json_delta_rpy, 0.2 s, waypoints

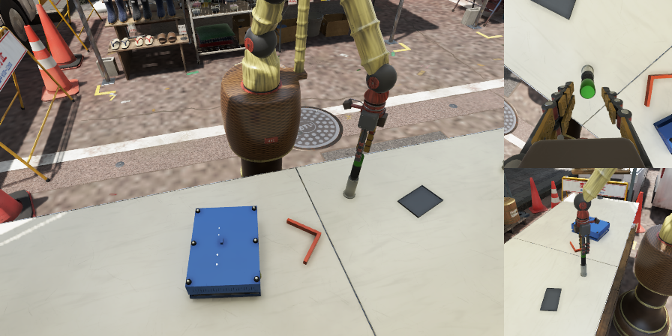R 506 245 233, 1 0 -100, 73 -69 0, 50. Base. Camera 1221 -277 961, -70 13 -70, 22 98 -4

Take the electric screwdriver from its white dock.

{"arm": {"position": {"x": 0.3, "y": 0.8, "z": -29.9}, "rotation": {"roll": -0.1, "pitch": -0.1, "yaw": 0.0}}}
